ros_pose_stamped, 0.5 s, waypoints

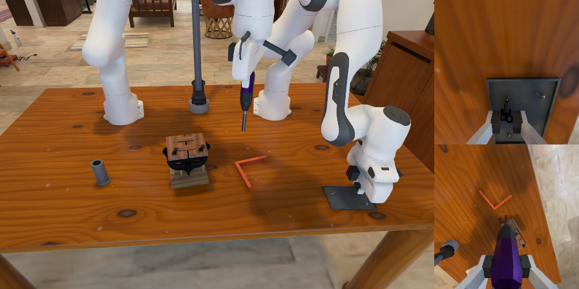R 504 131 388, 1 0 -100, 92 -39 1, 32. L 584 520 34, 0 0 -100, 100 -9 0, 15. Camera 1118 3 669, -78 6 -63, 7 100 1
right_pose: {position: {x: 0.5045, y: 0.1307, z: 0.3881}, orientation: {x: 0.835, y: 0.550, z: 0.005, w: 0.002}}
right_gripper: {position: 0.0323}
left_pose: {position: {x: 0.5842, y: 0.5196, z: 0.0341}, orientation: {x: -0.738, y: -0.674, z: -0.002, w: 0.001}}
left_gripper: {position: 0.0150}

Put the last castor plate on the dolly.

right_pose: {position: {x: 0.4968, y: 0.0030, z: 0.3798}, orientation: {x: 0.835, y: 0.550, z: 0.005, w: 0.002}}
right_gripper: {position: 0.0236}
left_pose: {position: {x: 0.5421, y: 0.4817, z: 0.0814}, orientation: {x: -0.787, y: -0.617, z: 0.001, w: 0.001}}
left_gripper: {position: 0.0086}
